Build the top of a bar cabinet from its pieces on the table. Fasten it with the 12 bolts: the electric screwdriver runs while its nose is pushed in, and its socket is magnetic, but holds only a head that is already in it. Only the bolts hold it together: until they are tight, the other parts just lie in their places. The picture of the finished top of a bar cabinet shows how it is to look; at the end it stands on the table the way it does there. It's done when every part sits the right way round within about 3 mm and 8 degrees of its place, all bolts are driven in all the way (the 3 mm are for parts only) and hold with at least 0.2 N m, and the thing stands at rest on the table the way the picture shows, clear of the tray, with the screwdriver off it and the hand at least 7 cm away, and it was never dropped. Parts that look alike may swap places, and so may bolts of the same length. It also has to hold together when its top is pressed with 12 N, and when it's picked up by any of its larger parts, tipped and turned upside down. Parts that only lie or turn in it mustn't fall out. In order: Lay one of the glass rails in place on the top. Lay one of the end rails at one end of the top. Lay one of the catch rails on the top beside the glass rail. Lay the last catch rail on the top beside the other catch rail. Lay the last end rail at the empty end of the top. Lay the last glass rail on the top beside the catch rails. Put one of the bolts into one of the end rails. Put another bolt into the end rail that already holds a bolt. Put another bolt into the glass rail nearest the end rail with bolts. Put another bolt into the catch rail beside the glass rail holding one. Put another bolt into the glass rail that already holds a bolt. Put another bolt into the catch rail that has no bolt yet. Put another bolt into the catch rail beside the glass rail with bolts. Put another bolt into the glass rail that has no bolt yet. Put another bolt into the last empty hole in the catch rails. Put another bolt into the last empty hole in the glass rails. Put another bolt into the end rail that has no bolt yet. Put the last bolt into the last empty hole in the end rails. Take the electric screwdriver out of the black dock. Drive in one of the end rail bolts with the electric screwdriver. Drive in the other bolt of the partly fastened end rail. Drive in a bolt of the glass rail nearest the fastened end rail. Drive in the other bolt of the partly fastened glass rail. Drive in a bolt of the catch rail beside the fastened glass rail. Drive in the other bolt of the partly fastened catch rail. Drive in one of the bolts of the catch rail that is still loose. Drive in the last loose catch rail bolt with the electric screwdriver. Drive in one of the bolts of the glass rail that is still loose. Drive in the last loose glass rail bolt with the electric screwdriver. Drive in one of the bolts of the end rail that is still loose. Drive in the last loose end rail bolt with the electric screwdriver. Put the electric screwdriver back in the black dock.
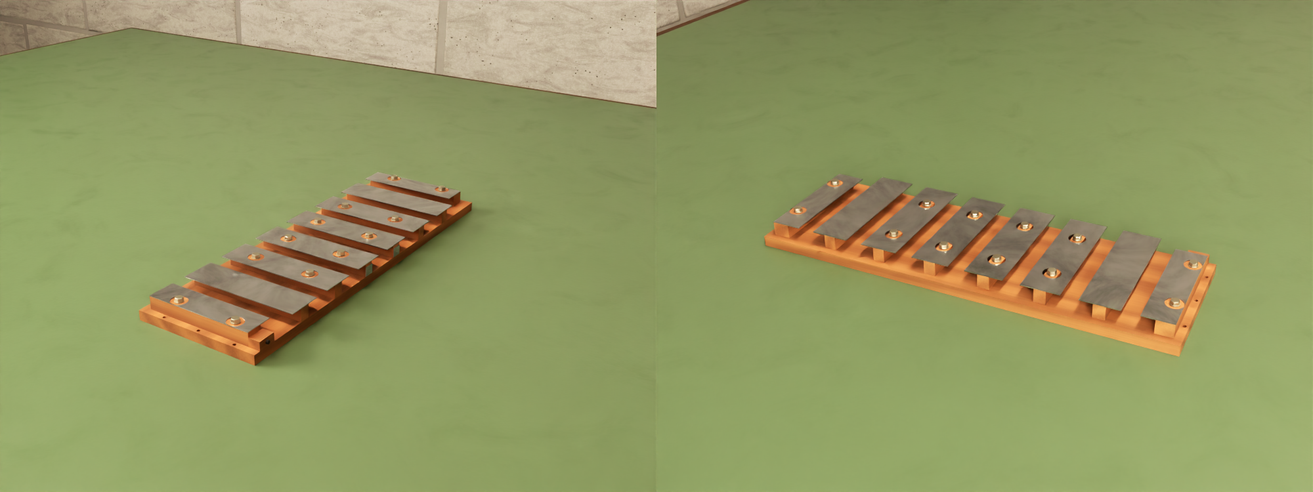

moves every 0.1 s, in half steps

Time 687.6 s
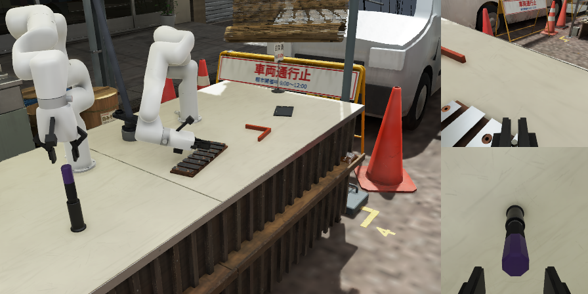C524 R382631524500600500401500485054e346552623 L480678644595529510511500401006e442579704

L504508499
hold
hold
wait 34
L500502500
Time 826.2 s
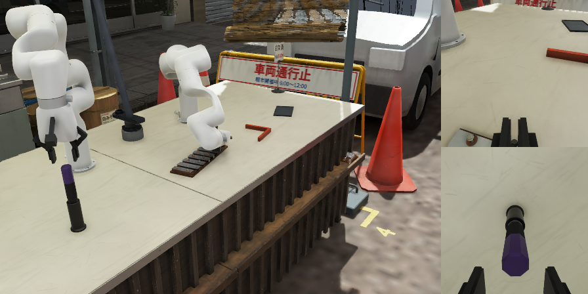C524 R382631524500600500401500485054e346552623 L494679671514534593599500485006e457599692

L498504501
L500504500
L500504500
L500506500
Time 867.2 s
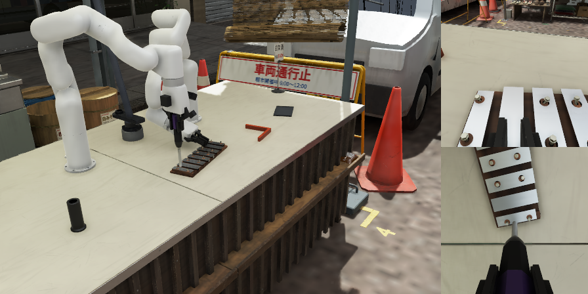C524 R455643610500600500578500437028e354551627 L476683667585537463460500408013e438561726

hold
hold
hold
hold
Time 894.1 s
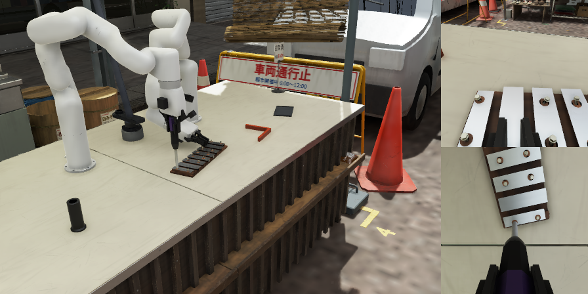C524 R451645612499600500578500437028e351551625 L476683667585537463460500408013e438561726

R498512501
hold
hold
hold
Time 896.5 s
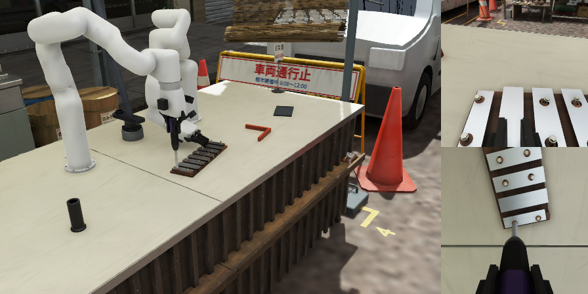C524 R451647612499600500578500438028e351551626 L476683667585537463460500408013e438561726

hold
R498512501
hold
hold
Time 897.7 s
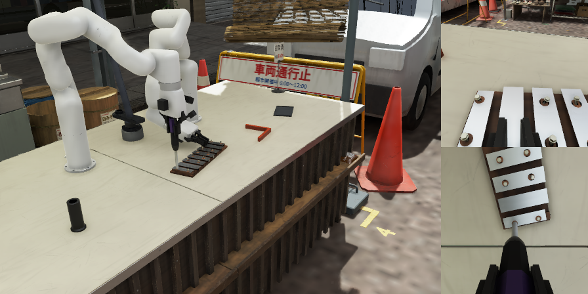C524 R451647612499600500578500438028e352551626 L476683667585537463460500408013e438561726

hold
hold
hold
hold
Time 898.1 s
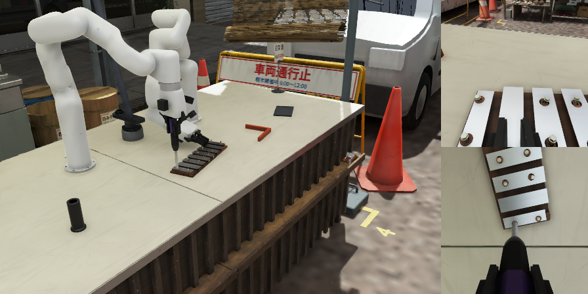C524 R451647612499600500578500438028e352551626 L476683667585537463460500408013e438561726

hold
R498512501
hold
hold
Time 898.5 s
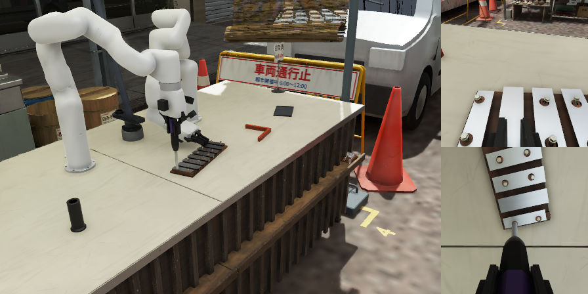C524 R452647612499600500578501437028e352551626 L476683667585537463460500408013e438561726

hold
hold
R497512499
hold
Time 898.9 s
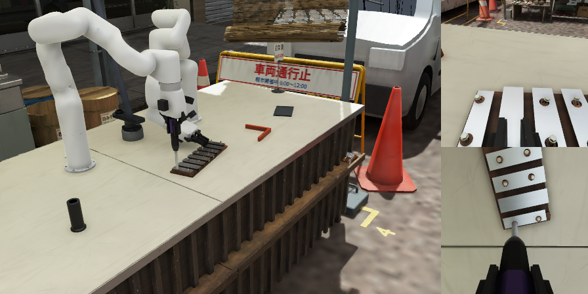C524 R452647612499600500578500438028e352551626 L476683667585537463460500408013e438561726

hold
hold
hold
R497512499
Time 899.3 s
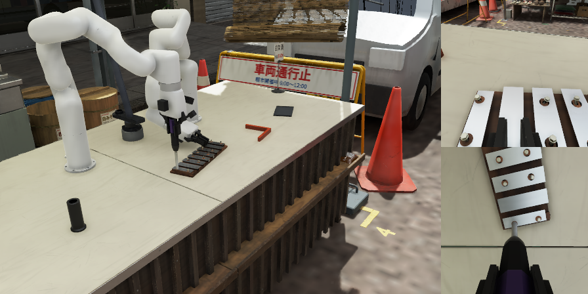C524 R452647612500600500579500438028e352551626 L476683667585537463460500408013e438561726

hold
hold
hold
hold
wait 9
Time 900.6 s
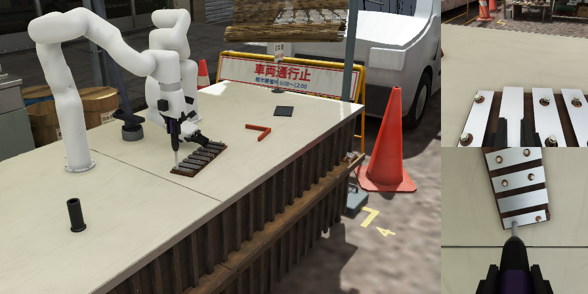C524 R452647612500600500578500438028e352551626 L476683667585537463460500408013e438561726

Re510498546
hold
R498516501
hold
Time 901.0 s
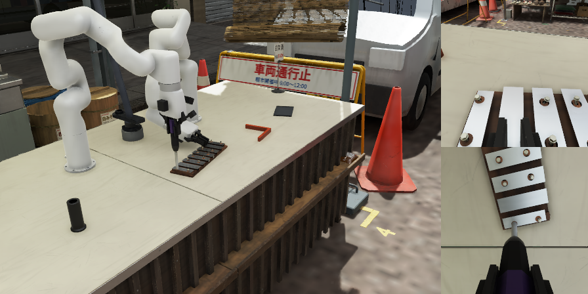C524 R452647612500600500578500438028e353551632 L476683667585537463460500408013e438561726

hold
hold
hold
hold
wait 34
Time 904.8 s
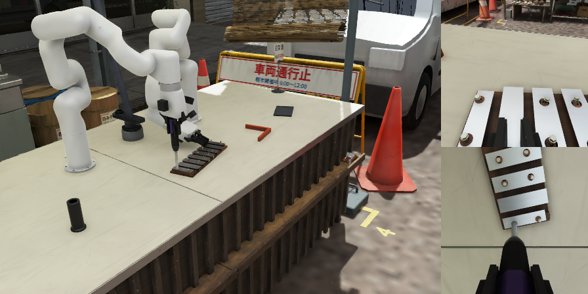C524 R452647612500600500578500437028e353551632 L476683667585537463460500408013e438561726

hold
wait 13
R498504501
R497492499
R497478499
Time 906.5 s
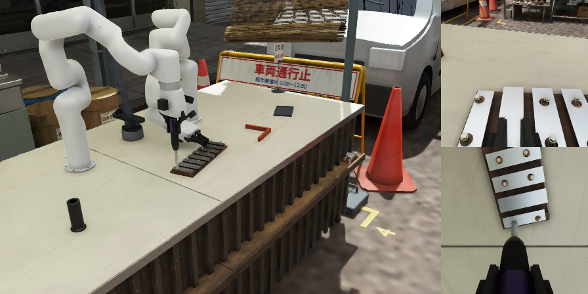C524 R452646612500600500578500437028e352551632 L476683667585537463460500408013e438561726

R499464498
R507460495501504502500
R511480495501510502500
R516498489501520502500
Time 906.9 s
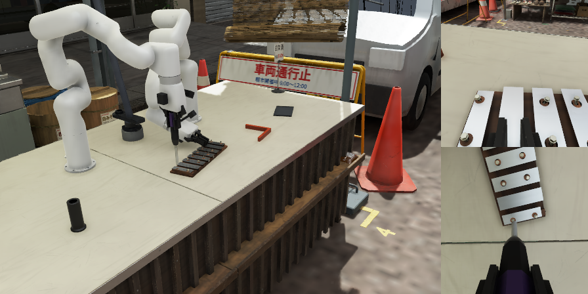C524 R452641612499600500576501435028e352551632 L476683667585537463460500408013e438561726

R529494482499528498500
R532498480500532500500
R532500480500532500500
R525502483500526500500
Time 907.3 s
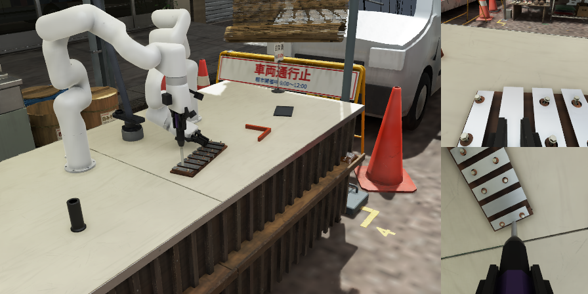C524 R459641608499600500559501420028e358551630 L476683667585537463460500408013e438561726

R518506488500518500500
R508506494500510500500
hold
R500498500
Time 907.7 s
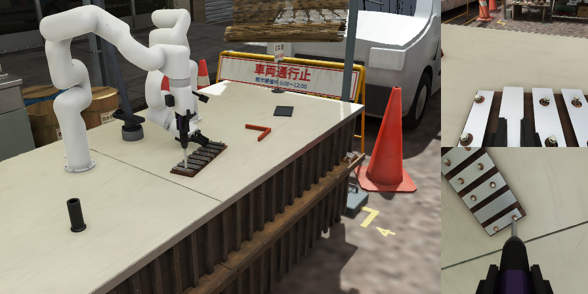C524 R461642606499600500552501414028e361552630 L476683667585537463460500408013e438561726

hold
hold
hold
hold
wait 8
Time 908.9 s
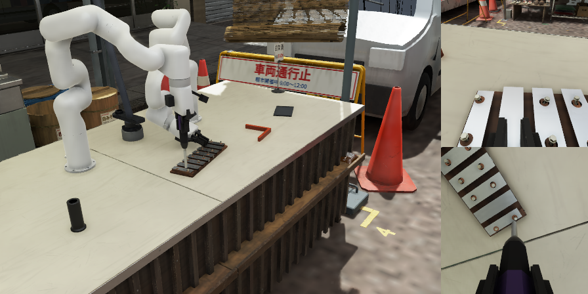C524 R461642606499600500552501415028e361552630 L476683667585537463460500408013e438561726

hold
hold
hold
hold
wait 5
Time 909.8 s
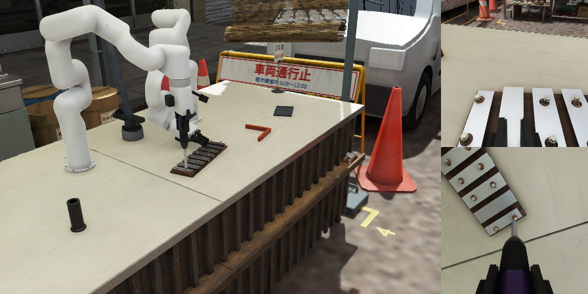C524 R461642606499600500552501415028e361552630 L476683667585537463460500408013e438561726

hold
hold
hold
hold
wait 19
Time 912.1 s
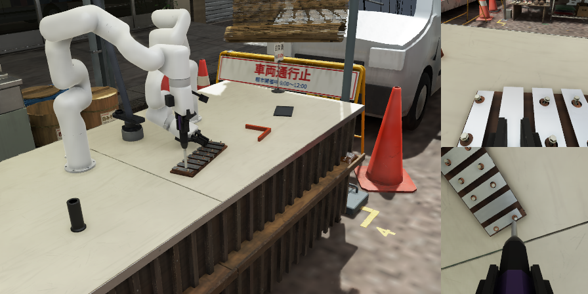C524 R461642606499600500552501415028e361552630 L476683667585537463460500408013e438561726

hold
hold
hold
hold
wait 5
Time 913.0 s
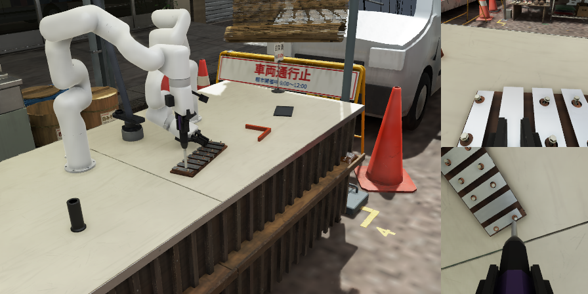C524 R461642606499600500552501415028e361552630 L476683667585537463460500408013e438561726

R503500501
R509504503
R513508505
R511506505
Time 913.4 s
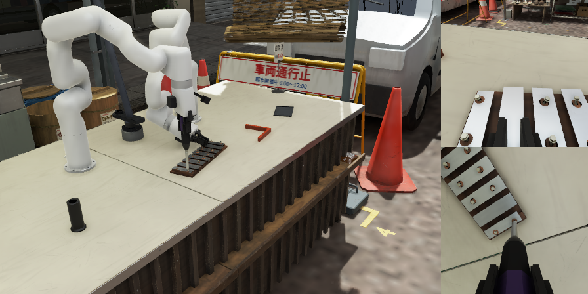C524 R463644607499600500552501415028e363552629 L476683667585537463460500408013e438561726

R504502499
hold
R499504498
R499502498
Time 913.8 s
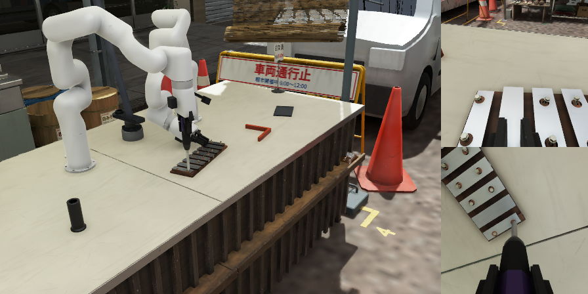C524 R463644606500600500552500415028e363552629 L476683667585537463460500408013e438561726

R499502498
R501502497
R501502497
R498502501
